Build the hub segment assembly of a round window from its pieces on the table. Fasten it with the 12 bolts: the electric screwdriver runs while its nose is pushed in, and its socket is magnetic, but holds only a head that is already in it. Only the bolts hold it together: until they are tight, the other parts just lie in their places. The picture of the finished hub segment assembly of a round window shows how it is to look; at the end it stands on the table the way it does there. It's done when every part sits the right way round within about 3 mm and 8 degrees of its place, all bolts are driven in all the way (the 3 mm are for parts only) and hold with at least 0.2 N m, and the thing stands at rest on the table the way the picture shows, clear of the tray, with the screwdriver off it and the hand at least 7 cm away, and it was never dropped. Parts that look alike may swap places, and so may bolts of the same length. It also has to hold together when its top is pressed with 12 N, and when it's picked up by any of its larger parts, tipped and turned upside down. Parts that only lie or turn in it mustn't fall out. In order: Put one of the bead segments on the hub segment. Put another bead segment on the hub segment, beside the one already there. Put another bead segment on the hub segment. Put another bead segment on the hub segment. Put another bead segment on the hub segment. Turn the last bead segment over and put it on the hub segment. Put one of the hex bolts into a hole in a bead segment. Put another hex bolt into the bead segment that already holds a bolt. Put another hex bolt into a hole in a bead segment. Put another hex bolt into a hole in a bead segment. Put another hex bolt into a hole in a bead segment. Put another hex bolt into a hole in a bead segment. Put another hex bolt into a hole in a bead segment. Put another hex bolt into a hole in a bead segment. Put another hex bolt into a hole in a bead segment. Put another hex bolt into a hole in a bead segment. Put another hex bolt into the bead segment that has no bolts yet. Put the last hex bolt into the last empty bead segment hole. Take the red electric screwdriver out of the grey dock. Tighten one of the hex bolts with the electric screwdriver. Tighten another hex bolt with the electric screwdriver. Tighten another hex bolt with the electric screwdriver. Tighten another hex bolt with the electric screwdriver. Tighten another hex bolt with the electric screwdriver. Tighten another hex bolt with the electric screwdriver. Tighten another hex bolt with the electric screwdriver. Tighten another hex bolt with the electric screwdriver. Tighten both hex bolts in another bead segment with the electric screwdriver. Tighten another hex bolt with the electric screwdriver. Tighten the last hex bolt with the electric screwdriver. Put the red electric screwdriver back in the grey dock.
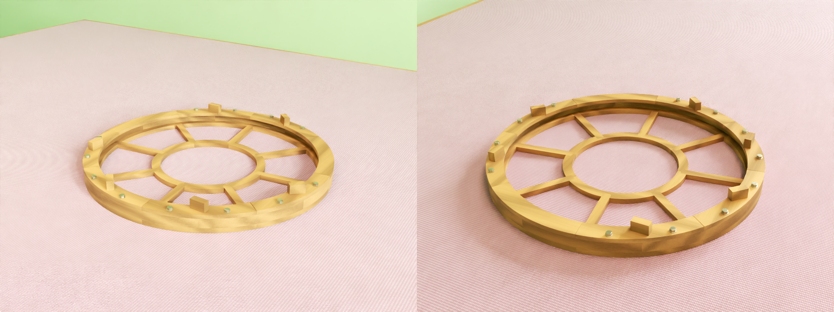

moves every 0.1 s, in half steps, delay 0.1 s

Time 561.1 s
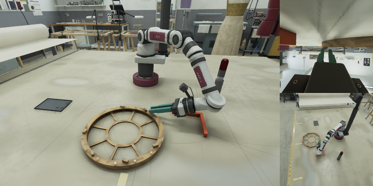C529 R511595381413534535461496408014

R463470511493512489496
R445472518491520483500
R428478522488528477500
R417484522484532472500
R409488523481534473500
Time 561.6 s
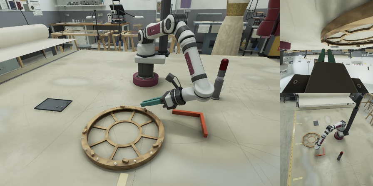C529 R500588384423546543449495414010

R404490524479536473500
R402490523479536473500
R401492522476536474500
R400496519475536476500
R399500517473536479500
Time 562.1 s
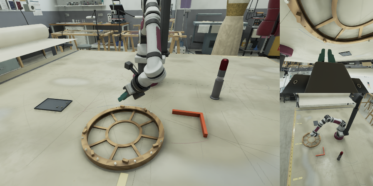C529 R475585389452571552424497435010

R399502514473534479500
R396504515472532481500
R396506515471532483500
R396506517470532484500
R397506516469530486500
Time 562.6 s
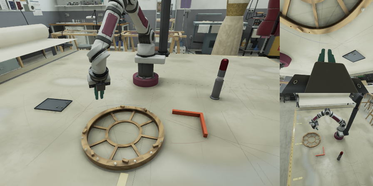C529 R447586394485590541407501464010

R396508515468528488500
R397512513467528489500
R397514513466526491500
R400516512466524491500
R400516512467522492500
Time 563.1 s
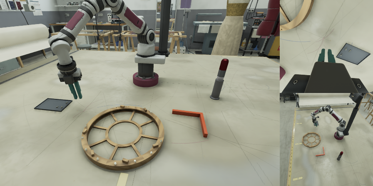C529 R423587397502598518401505486010

R407520512471520494500
R422522509476516497500
R443522506482512499500
R466516503488506500500
R484510500
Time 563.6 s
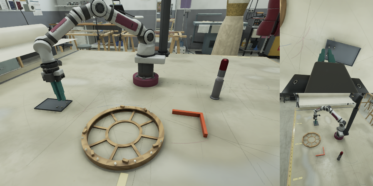C529 R402592400509599494400509500010

R494504499
hold
hold
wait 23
R500502500
R500506500
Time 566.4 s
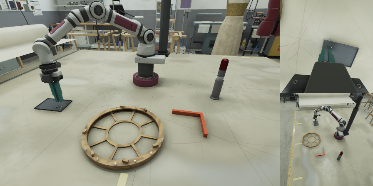C529 R400593400509599492400509501010

R500510500498502499500
R501516498
R501522498500502500500
R503526499500502500500
R503528499500504500500
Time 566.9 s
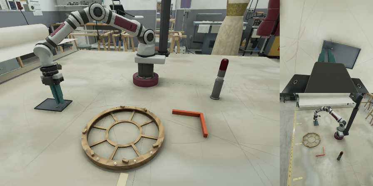C529 R400596400509599491400509502010

R500522500
R501514498
hold
R501506498
R501504498500500500490
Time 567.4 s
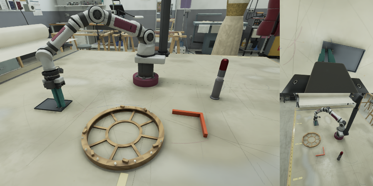C529 R401601400509599491401510504010

hold
hold
R500504500
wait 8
R500502500
R500496500
R503484499
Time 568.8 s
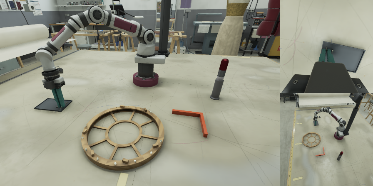C529 R401601399509599491401510504006

R505466499500502500500
R513454498500504496500
R533452496501512491500
R553456492502518485500
R582464488503526479500
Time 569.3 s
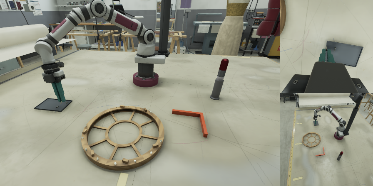C529 R407590398513599490402514512006

R600470488506532474500
R612476488509534470500
R615480487512534468500
R614484489515534467500
R614486489518532469500
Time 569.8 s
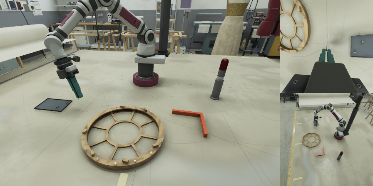C529 R430585395530595491413531538006

R616492490522530471500
R619498487526528471500
R620502486528526472500
R619504485531522475500
R615506487535520477500
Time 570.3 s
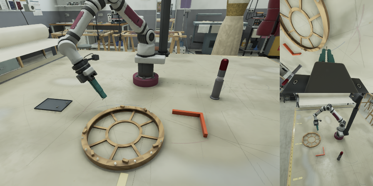C529 R459584392550587500434538565006

R609508488538518479500
R607510492541516482500
R605512493540512487500
R598514496541510490500
R588518497537508492500
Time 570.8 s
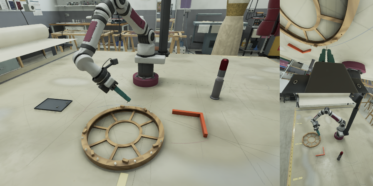C529 R486587390563575521448520583006

R567520498528506496500
R545520499518504497500
R523516500510502499500
R510510499
hold
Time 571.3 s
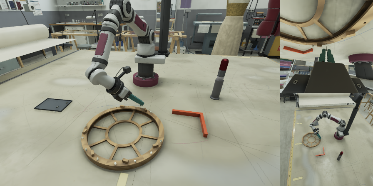C529 R499592389565568532452505587006

hold
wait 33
R500504500502502501500
R499508502503502502500
R499510502503502502500
R498510499
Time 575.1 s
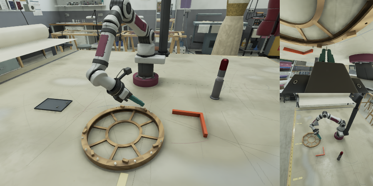C529 R499593389565568533452504588006

R498510499
R498508499
R500504500501500498500
R500504500501500494500
R500502500506500485500
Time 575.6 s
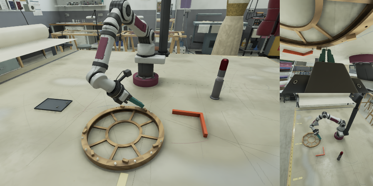C529 R499595389566568533453503588006

R499502502513500478500
R497500501516500473500
R497498498516502470500
R497500498516500470500
R497502498514500473500
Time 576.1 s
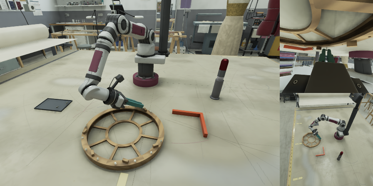C529 R498595389577550539453503588006

R498502499511500481500
R500502500507502488500
hold
hold
R500500500
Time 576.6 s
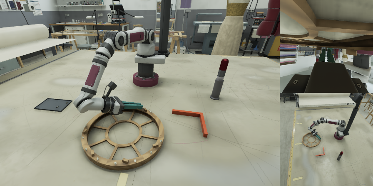C529 R498596389584534542454503589006

hold
hold
hold
hold
hold
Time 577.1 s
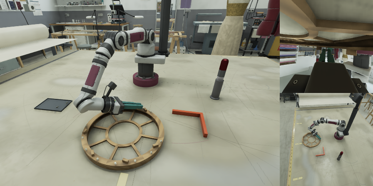C529 R498596389584534542454502589006

hold
hold
R500500500501500498500
hold
hold
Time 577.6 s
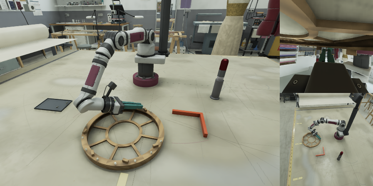C529 R498596389584534542454502589006

hold
hold
hold
hold
hold
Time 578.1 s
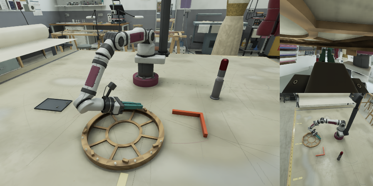C529 R498596389584533542454502589006

hold
hold
hold
hold
hold
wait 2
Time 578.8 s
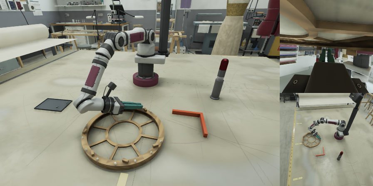C529 R498596389584533542454502589006

hold
hold
hold
hold
hold
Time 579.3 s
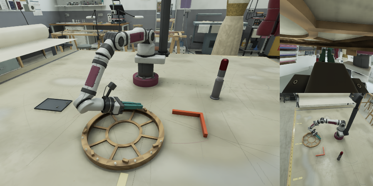C529 R498596389584533542454502589006

hold
hold
hold
R500500500500500500514
R500500500500500500507
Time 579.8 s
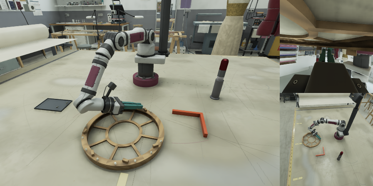C529 R498596389584533542454502589006

hold
hold
hold
hold
hold
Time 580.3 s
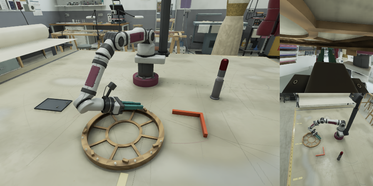C529 R498596389584533542454502589013

hold
hold
hold
hold
hold
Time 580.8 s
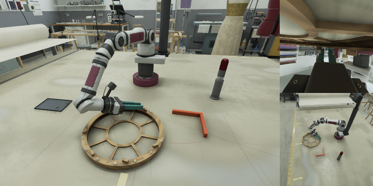C529 R498596389584533542454502589013

hold
hold
hold
hold
hold
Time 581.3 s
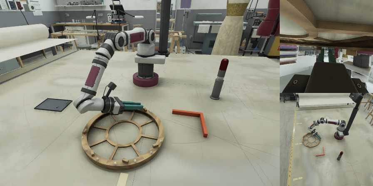C529 R498596389584533542454502589013

hold
hold
hold
hold
hold
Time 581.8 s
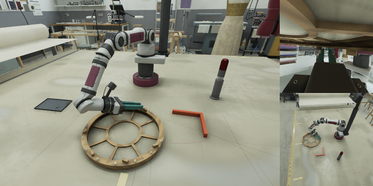C529 R498596389584533542454502589013

hold
hold
hold
hold
hold
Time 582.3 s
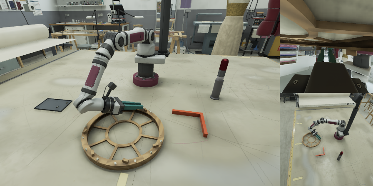C529 R498596389584533542454502589013

hold
hold
hold
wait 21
R500492500
R497484501
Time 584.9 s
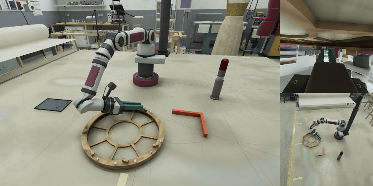C529 R498596389584533542454502589013

R487478502503504507500
R474472501505512515500
R452470502509522524500
R432472504514532532500
R415478505520540537500
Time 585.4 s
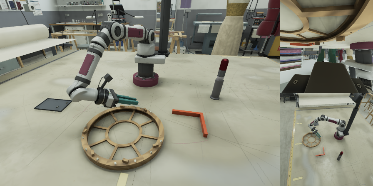C529 R491589390584542534465493593013

R408486506522544541500
R403490503523546544500
R400490501524548542500
R396494499524550542500
R399500498525552540500
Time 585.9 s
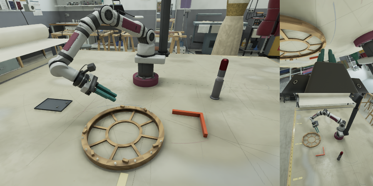C529 R466585391574566512512470595013

R398502500525552540500
R395504505525552540500
R394504506526552539500
R395506505524554538500
R394510506523554539500
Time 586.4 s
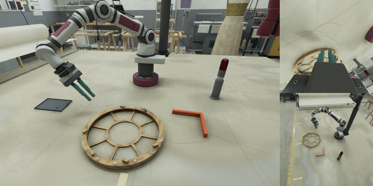C529 R439585393550586500563463569013

R393516508523554539500
R391520507521556538500
R391524507520556540500
R390524509519554539500
R391522507517550538500
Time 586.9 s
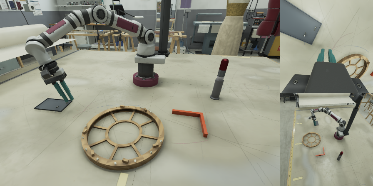C529 R410589396517599501597483518013

R407522507516544533500
R428520508511534528500
R454518507508522519500
R475514503503510511500
R490508501501504505500
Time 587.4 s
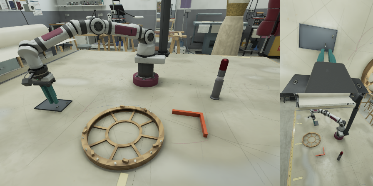C529 R395593398499600508600501490013

hold
hold
hold
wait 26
R500502500
R501506503
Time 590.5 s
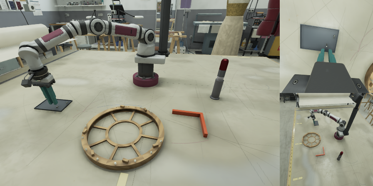C529 R394593398498600508599503490013

R502514504
R503522502
R502528501500502500500
R502528501
R501522503
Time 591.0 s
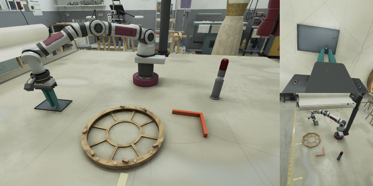C529 R395599399498600508599502489013

R501516503
R500510504
hold
R499504502
R499504502500500500487
hold
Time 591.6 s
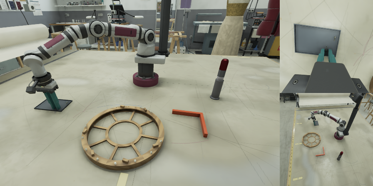C529 R395601399498600508599502489013

hold
hold
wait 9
R500496500
R501486498
R504470498500498500500
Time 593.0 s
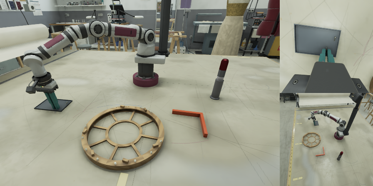C529 R395601400498600508599502489006

R510456499499496497500
R530448497495486492500
R550448495491474488500
R579456493486462480500
R599464494483452474500
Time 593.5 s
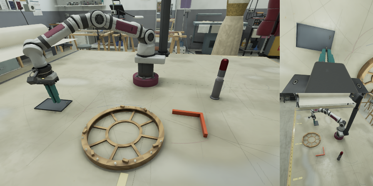C529 R400591399501600505600499499006

R614474493480444472500
R619482492478440471500
R621488496476438470500
R620490497476436470500
R621492496475436469500
